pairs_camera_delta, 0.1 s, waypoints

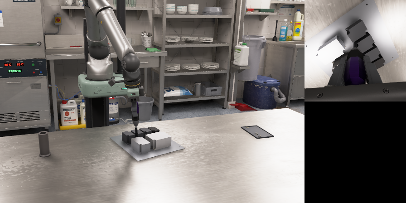R -76 46 1365, 5 92 39, -9 -39 92, 30. Base. Camera 595, 2 -96 -29

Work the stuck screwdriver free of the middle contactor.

position x=+0 y=-3 z=-2 rotation rx=-0.5 ry=+0.0 rz=+0.6 grip=-30 | base forward=+0 left=+0 turn_left=+0.0
